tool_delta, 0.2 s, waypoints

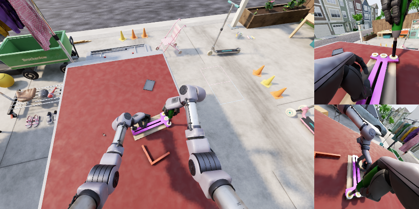R 82 701 370, -1 100 -4, -99 -1 14, 23, tips 15 26 124, 22 64 125, 5 65 125, -12 43 56, -28 40 51. L -66 847 374, 50 86 -10, -40 13 -91, 5, tips 16 -32 108, 22 -61 110, 5 -44 74, -11 -40 66, -27 -38 60. Base. Head 0 58. Camera 1627, 0 85 53, 100 0 0

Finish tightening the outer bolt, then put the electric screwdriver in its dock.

R500500501500500500485t504534486i499484494m500483492r500500500l500500500 L499502503500500500501t498501501i500500500m500500500r500500500l500500500 E501500
